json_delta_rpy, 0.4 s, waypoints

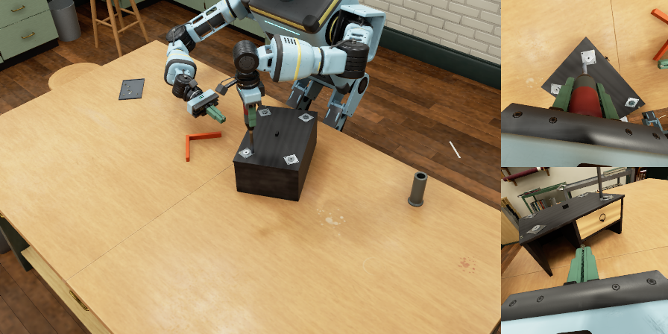R 523 27 123, 0 97 -24, 100 0 0, 2. L 595 255 276, 0 1 -100, -50 -87 -1, 36. Base. Camera 1449 1183 1210, -50 -55 -67, -70 71 -6

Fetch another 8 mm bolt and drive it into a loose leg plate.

{"right": {"position": {"x": 0.1, "y": 0.0, "z": 0.0}, "grip": 0.00}, "left": {"position": {"x": -0.7, "y": -1.3, "z": 21.4}, "rotation": {"roll": -0.2, "pitch": 0.4, "yaw": -0.3}, "grip": 0.01}}
